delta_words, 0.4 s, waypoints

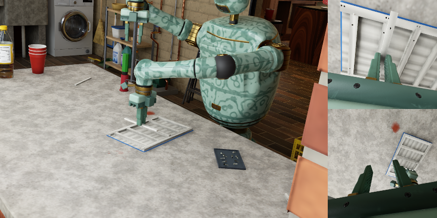R -101 313 1712, 0 100 0, 99 0 -13, 43. L -37 598 1496, -1 100 0, 62 0 79, 10. Base. Camera 1415, 3 34 94, 100 -9 0

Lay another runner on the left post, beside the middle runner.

R left 28 down 19 away 82 tipaway 0 L left 1 down 3 away 1 cw 1 close 10 B500500500
